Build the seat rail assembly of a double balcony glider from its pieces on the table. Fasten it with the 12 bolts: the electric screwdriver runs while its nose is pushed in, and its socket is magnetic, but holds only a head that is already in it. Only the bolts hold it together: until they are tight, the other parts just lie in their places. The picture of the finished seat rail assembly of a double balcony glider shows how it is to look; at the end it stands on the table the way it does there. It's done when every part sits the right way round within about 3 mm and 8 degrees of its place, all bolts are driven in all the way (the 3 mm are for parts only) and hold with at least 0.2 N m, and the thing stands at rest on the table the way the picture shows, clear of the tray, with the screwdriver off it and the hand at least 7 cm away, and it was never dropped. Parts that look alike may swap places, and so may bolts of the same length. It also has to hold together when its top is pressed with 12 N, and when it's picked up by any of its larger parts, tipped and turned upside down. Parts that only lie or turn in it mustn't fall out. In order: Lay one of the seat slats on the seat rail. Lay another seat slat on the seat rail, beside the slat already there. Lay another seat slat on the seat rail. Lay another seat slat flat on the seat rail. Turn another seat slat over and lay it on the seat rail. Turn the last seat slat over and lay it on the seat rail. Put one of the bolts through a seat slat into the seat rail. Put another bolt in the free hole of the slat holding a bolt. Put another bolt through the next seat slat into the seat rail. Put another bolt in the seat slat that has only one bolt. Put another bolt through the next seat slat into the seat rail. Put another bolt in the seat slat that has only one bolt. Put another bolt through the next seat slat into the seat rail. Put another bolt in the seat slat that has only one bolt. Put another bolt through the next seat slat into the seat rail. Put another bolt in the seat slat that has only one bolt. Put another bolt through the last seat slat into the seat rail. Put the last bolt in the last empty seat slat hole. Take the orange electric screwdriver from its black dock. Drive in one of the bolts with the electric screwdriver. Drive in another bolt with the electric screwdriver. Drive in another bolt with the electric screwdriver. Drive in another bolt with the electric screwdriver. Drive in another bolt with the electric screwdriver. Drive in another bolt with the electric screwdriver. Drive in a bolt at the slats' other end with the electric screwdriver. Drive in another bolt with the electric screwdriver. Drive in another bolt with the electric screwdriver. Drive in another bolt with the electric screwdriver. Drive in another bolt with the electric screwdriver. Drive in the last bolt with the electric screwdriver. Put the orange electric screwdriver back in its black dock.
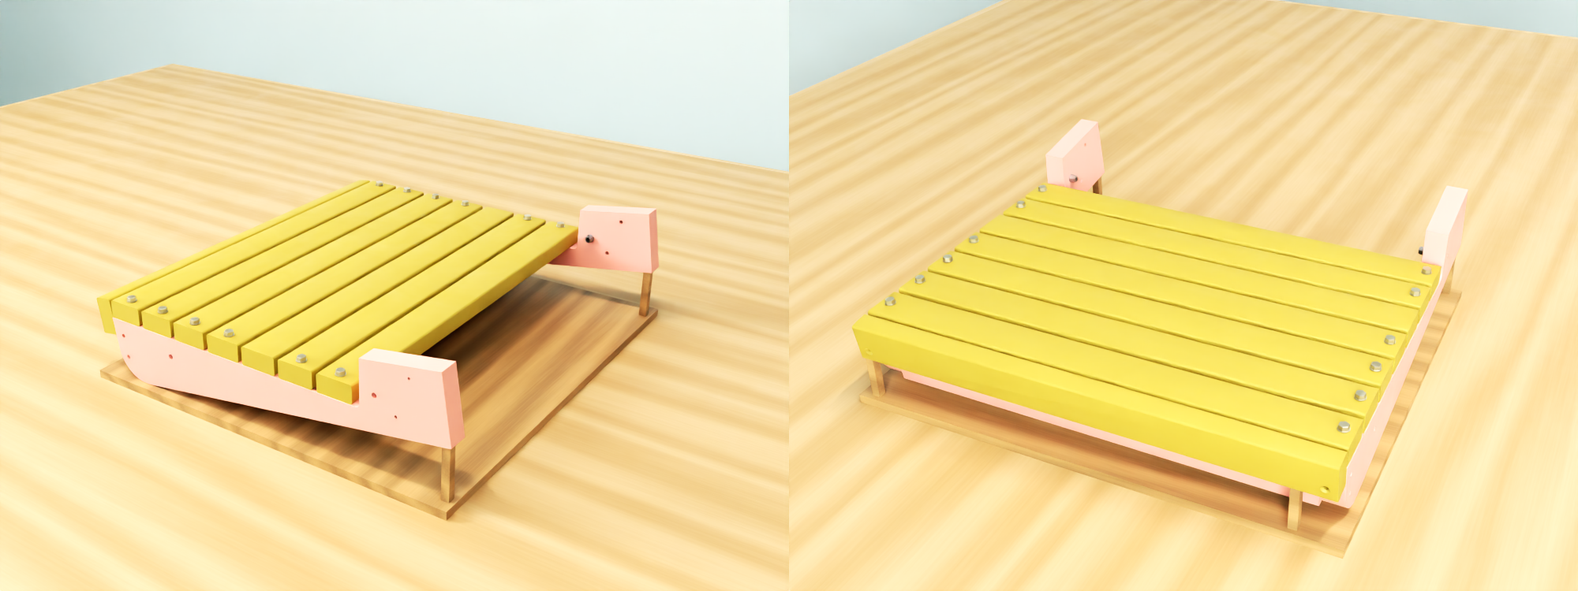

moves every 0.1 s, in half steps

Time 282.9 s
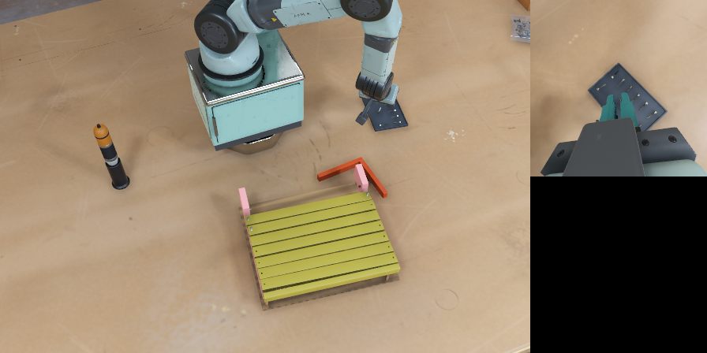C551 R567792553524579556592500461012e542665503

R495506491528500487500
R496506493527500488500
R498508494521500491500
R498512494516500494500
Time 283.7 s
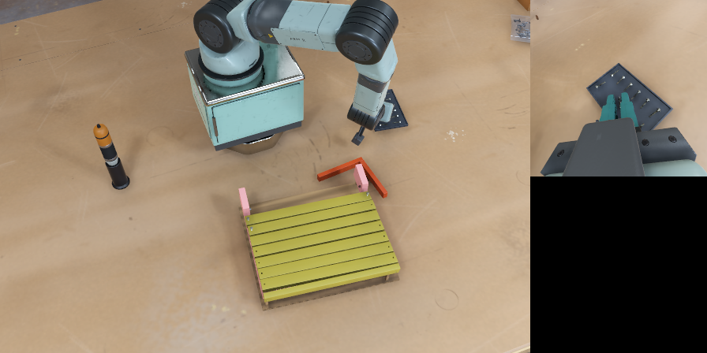C551 R567796551530564571592500461012e540680488

hold
hold
Re467522444
hold
hold
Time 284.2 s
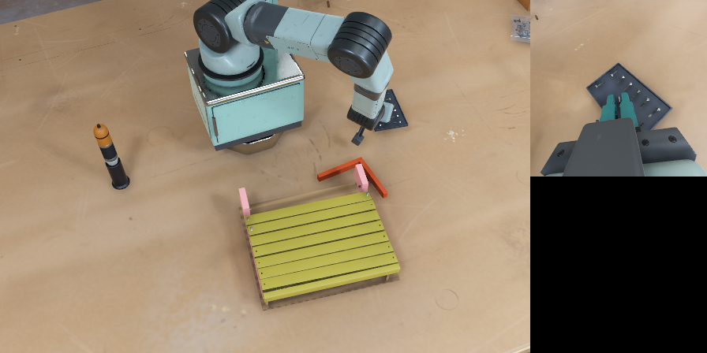C551 R567796551530564571592501461012e536683481

R498502501
R500506500
R500508500
R500508500
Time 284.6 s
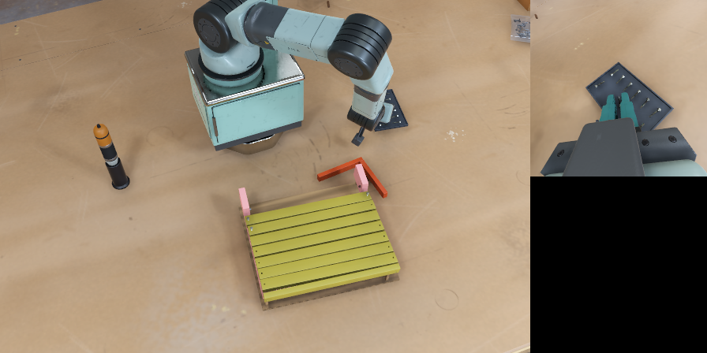C551 R567797551530564571592500461012e536684481

R500506500
R500506500
R500506500
R500506500
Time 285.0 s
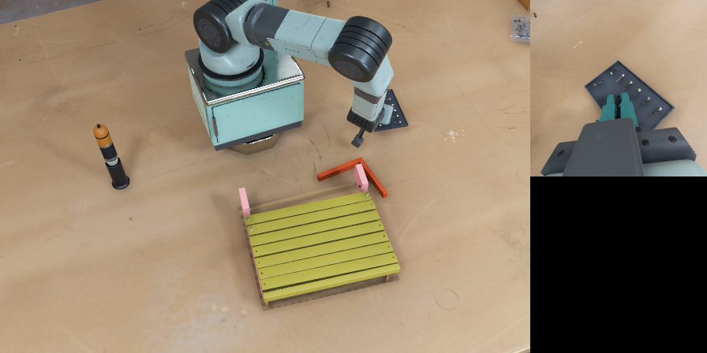C551 R567798551530564571592500461012e537685480

R500500500
hold
hold
hold
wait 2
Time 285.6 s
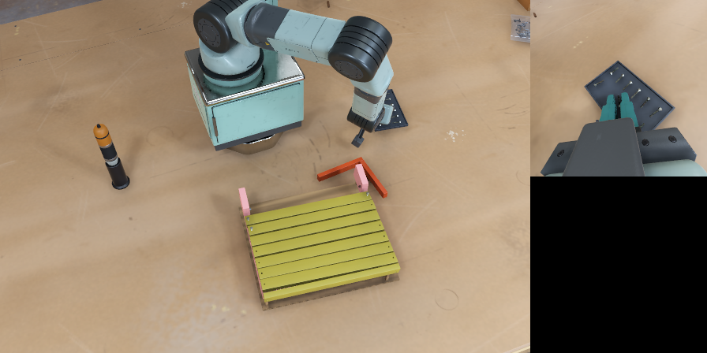C551 R567798551530564571592500461012e537685480

R500500500500500500497
hold
R500500500500500500497
hold
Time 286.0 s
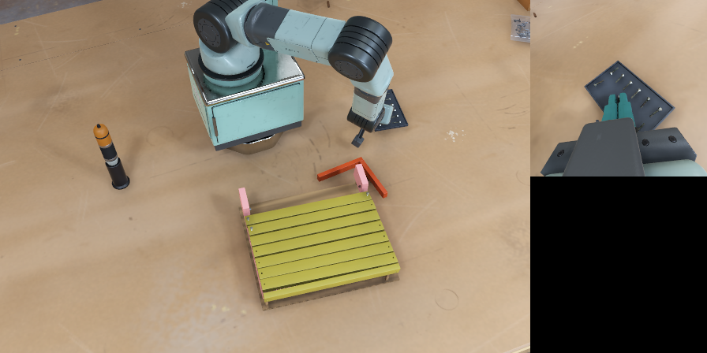C551 R567798551530564571592500461006e537685480

hold
hold
R500500500500500500497
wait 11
R500488500
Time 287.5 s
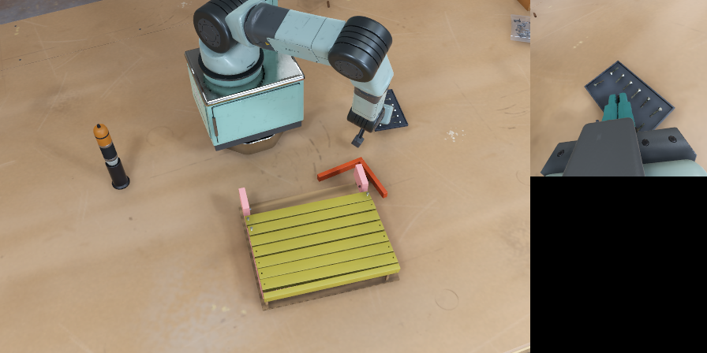C551 R567798551530564571592500461006e537685480

R502474499
R504460489491504502500
R507450476482508507500
R510450456469514513500
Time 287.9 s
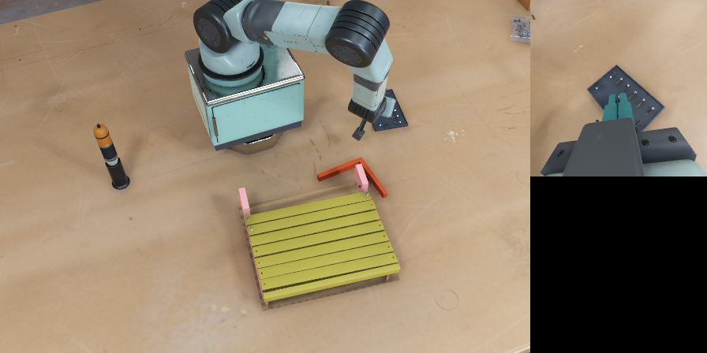C551 R567790549530569566591500458006e534674483

R516458435457520517500
R516470419451526522500
R513476409449530526500
R508482403449530529500
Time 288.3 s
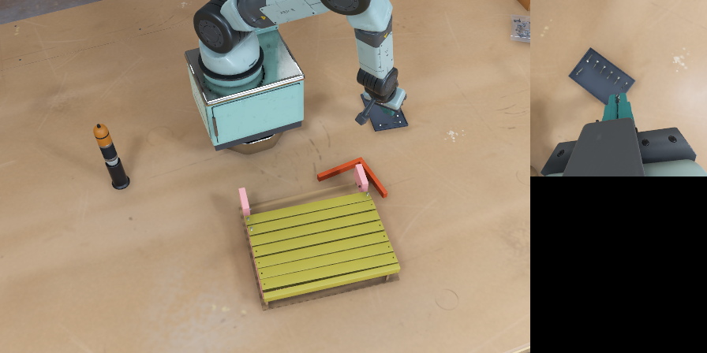C551 R570783532527590533582497443006e531654496

R505486400451532532500
R503490397454534535500
R498494390458534537500
R491494388462532536500
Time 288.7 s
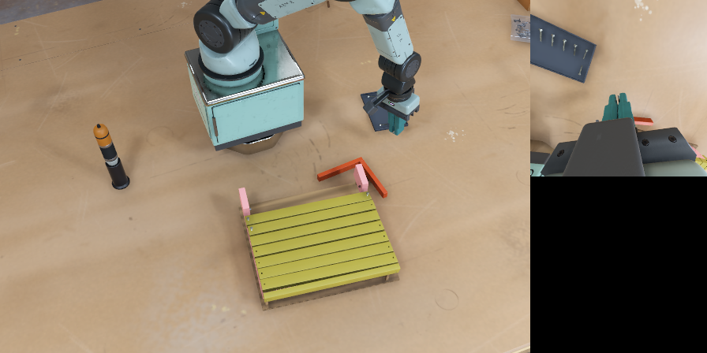C551 R571780510506600497568494427006e529651498

R485492391468532537500
R478492391474534537500
R472494391478534536500
R469496396484532534500
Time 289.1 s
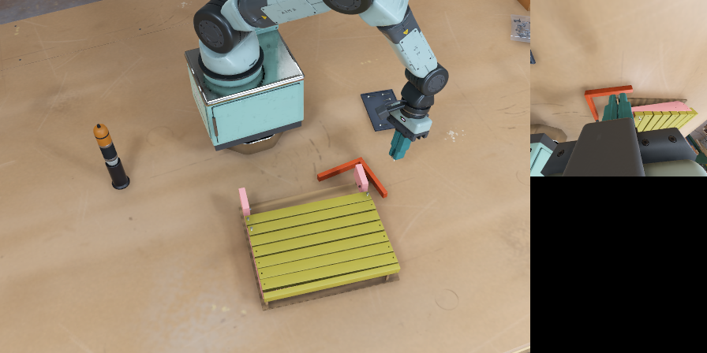C551 R567778487477595480550494414006e532657495

R470496403490530532500
R470498413493528526500
R468500420496526524500
R472502438500522518500
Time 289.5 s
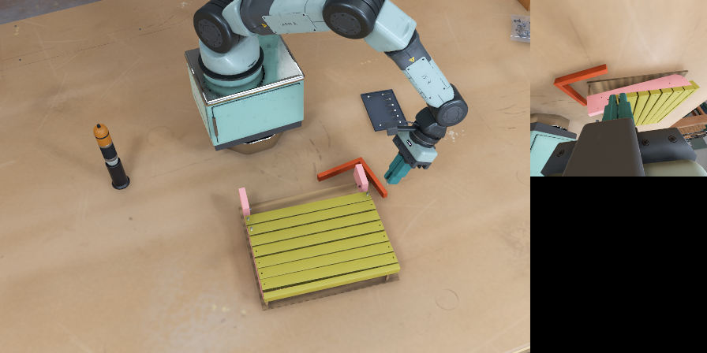C551 R560778469454587482532497405006e534666488

R476504449501518514500
R483506467500512510500
R487508477499508506500
R494506489500504503500
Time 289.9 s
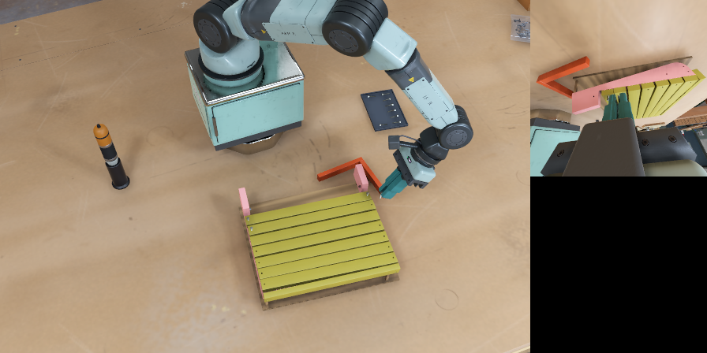C551 R556779461446583488522500402006e533672483

hold
R500500500
hold
hold
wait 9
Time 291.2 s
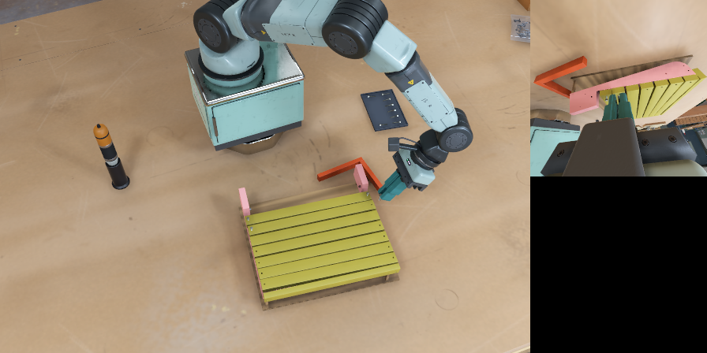C551 R556779460445583488522500402006e534672483

R493502498
R482506497
R476510496
R482512497
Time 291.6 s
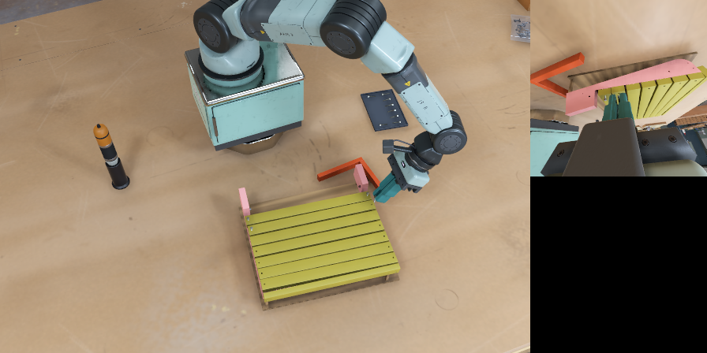C551 R552781460445583488522500402006e533671482

R489510496
hold
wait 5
R498502501
R498504501
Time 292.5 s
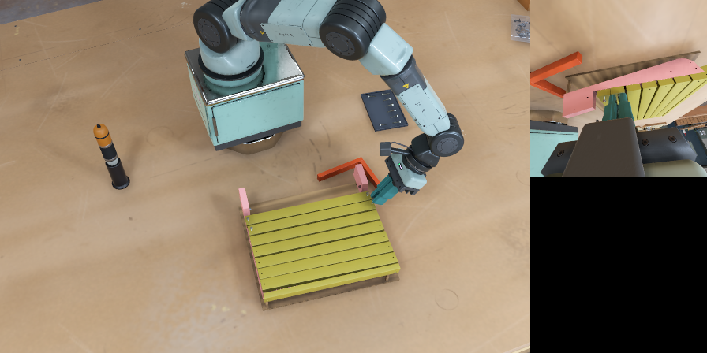C551 R552782459445583488522500402006e532672482

R500504500
R500504500
R500504500
R500506500
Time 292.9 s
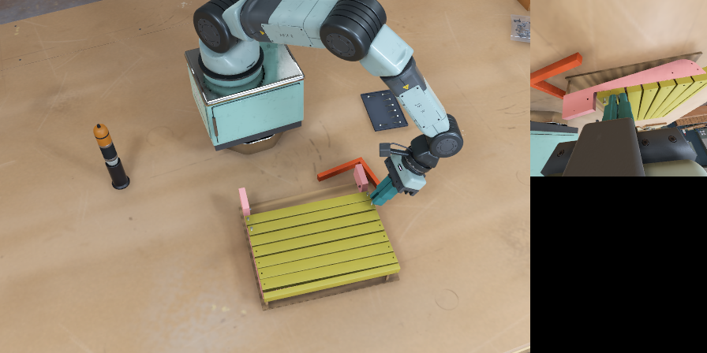C551 R551783459445583488522500402006e533672482

R500508500
R500510500
R500510500
R500508500
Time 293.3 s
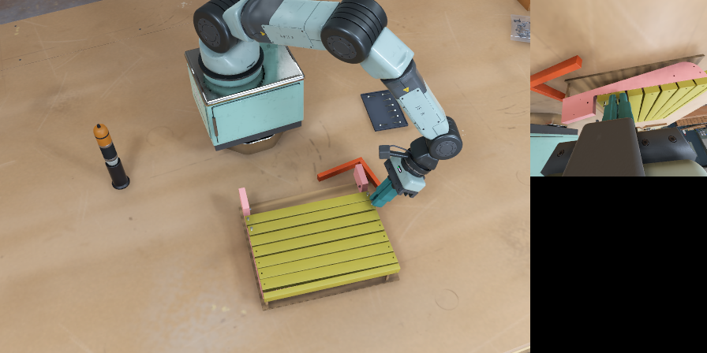C551 R551785459445583488522500402006e533674482

hold
hold
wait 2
Re511496517
R499500498
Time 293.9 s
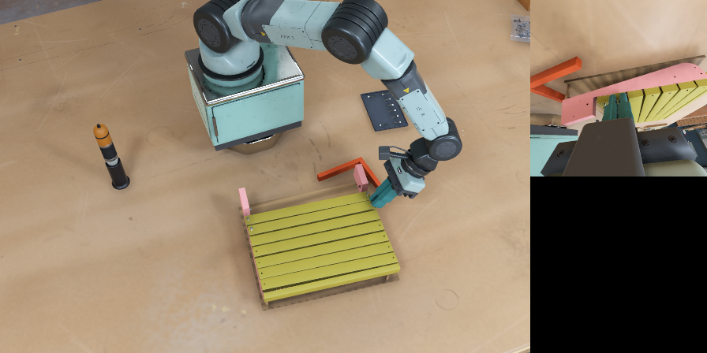C551 R551785459445583488522500402006e534674483

R500500497
hold
R499500498
R500500500500500500505
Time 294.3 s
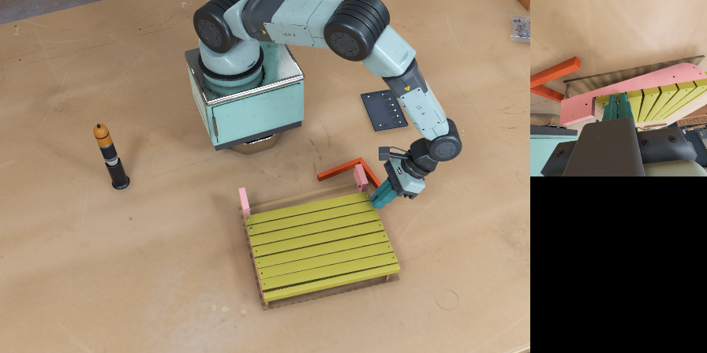C551 R551785459445583488522500402006e535674483

hold
R500500500
hold
hold
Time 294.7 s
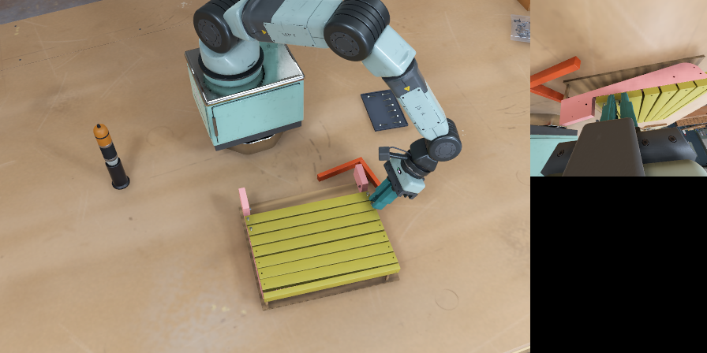C551 R551785459445583488522500402011e535674483

hold
hold
hold
hold
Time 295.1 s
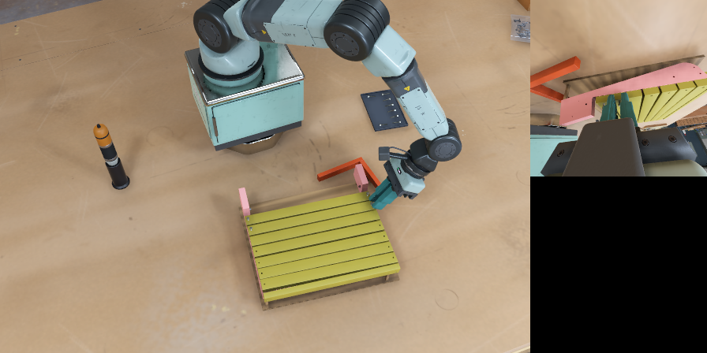C551 R551785459445583488522500402011e535674483

Re506498511
hold
hold
hold
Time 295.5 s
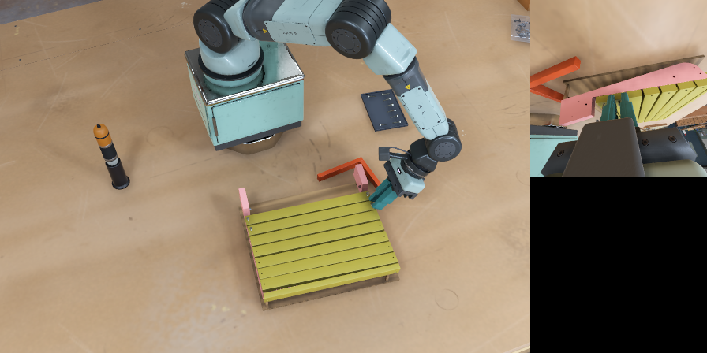C551 R551785459445583488522500402011e535673485

hold
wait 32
R501494502500500500504
R506482501
R513474503
